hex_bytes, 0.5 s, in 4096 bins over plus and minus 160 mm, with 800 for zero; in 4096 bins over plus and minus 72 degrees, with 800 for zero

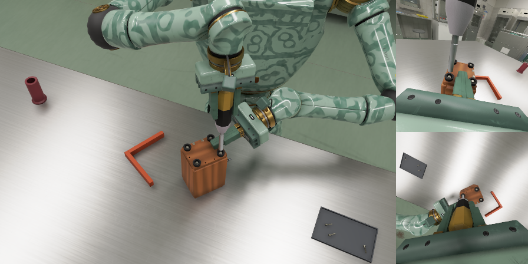R 58 624 565, 3 99 -13, -97 0 -25, 33. L 47 776 593, -87 22 -44, -45 1 89, 0. Base. Camera 933, 0 78 63, 100 0 0

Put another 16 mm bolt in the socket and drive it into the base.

8167FE75B800800800FFF8CE7FD61E800800800FFF800800800
